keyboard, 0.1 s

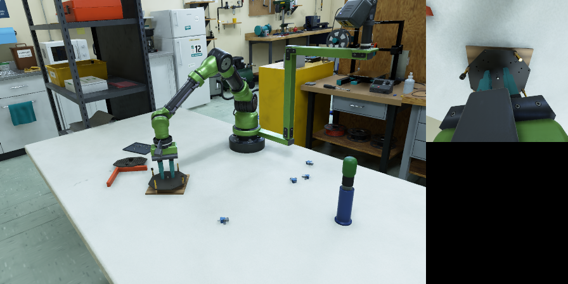R -210 554 1037, 0 100 0, 99 0 14, 28. Camera 590, -2 38 92, 100 6 0

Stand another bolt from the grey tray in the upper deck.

> d1 s6
